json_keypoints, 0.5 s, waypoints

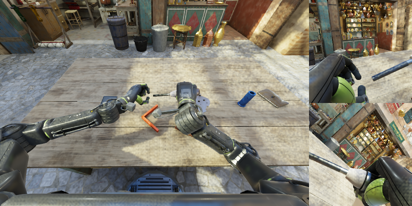R 465 -127 195, 59 -21 -78, 80 0 60, 0, tips 15 41 122, 21 47 124, 5 48 122, -12 47 122, -27 88 110. L 490 26 158, 35 -68 -65, -87 3 -49, 5, tips 17 -32 107, 18 -61 108, 7 -43 74, -10 -41 66, -22 -39 60. Base. Head 0 50. Camera 99 1 566, 64 0 -77, 0 -100 0
{"right": {"points": [394.5, -101.2, 289.2, 457.1, -126.5, 189.5, 473.1, -126.5, 201.5], "thumb": [14.7, 40.7, 122.3], "index": [20.9, 47.3, 123.9], "middle": [4.6, 47.7, 121.7], "ring": [-12.0, 47.3, 121.9], "little": [-27.4, 88.2, 109.5]}, "left": {"points": [448.0, 107.7, 235.7, 479.0, 26.8, 151.8, 500.4, 26.2, 163.9], "thumb": [17.3, -32.3, 106.7], "index": [17.9, -61.0, 108.0], "middle": [6.6, -43.0, 74.0], "ring": [-10.2, -40.6, 65.6], "little": [-21.5, -39.1, 59.6]}, "base": [0.0, 0.0, 0.000], "head": [0.001, 0.872]}

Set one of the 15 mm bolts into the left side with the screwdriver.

{"right": {"points": [397.4, -104.8, 294.1, 460.8, -133.2, 195.7, 476.8, -132.1, 207.7], "thumb": [23.5, 63.8, 112.2], "index": [18.3, 24.4, 110.3], "middle": [4.9, 46.4, 121.1], "little": [-27.1, 88.4, 109.5]}, "left": {"points": [450.6, 102.7, 234.1, 478.4, 25.8, 145.4, 499.4, 23.8, 157.0], "thumb": [17.4, -32.4, 106.7], "index": [18.2, -61.6, 108.2], "middle": [6.6, -43.1, 74.2], "ring": [-10.2, -40.4, 65.6], "little": [-21.4, -39.1, 59.7]}, "base": [0.0, 0.1, 0.000]}
